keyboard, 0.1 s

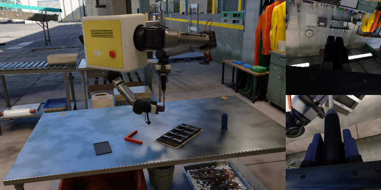R 112 455 1698, -1 97 -26, 100 0 -4, 34. L 100 649 1694, 89 26 38, -39 0 92, 2. Base. Camera 819, -2 31 95, 100 5 0

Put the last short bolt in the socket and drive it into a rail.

R> f1 x34
